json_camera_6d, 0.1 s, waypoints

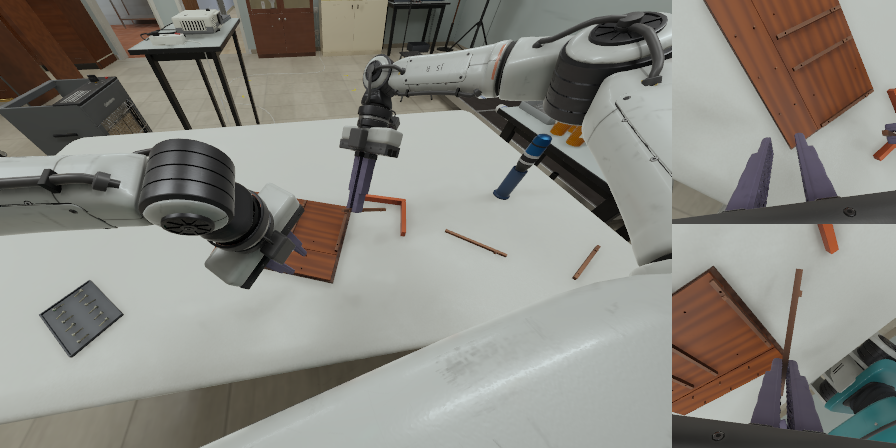R 43 -41 510, -19 94 29, 65 34 -68, 7. L -80 66 421, 14 37 92, 53 -81 24, 29. Base. Head -20 50. Camera 495, 0 -64 -77
{"right": {"position": [0.043, -0.041, 0.510], "rotation": [0.741, -0.061, 0.669, 0.646, 0.340, -0.684], "gripper": 0.007}, "left": {"position": [-0.080, 0.066, 0.421], "rotation": [-0.836, -0.451, 0.312, 0.529, -0.813, 0.244], "gripper": 0.029}, "base": [0.000, 0.000, 0.000], "head": [-0.348, 0.874]}

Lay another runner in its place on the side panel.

{"right": {"position": [-0.008, -0.024, 0.485], "rotation": [0.838, 0.077, 0.540, 0.501, 0.283, -0.818], "gripper": 0.000}, "left": {"position": [-0.063, 0.050, 0.424], "rotation": [-0.895, -0.417, 0.160, 0.441, -0.882, 0.165], "gripper": 0.025}, "base": [0.000, 0.000, 0.000], "head": [-0.345, 0.876]}
